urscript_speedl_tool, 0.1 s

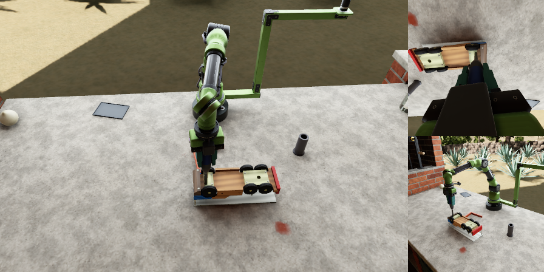R 11 707 584, 0 100 0, -99 0 -17, 33. Camera 1685, 0 71 70, 100 -1 0

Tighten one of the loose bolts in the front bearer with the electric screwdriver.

speedl(in_tool([0.000, 0.001, 0.006, 0.00, 0.00, 0.00]), a=5)
rq_move(193)
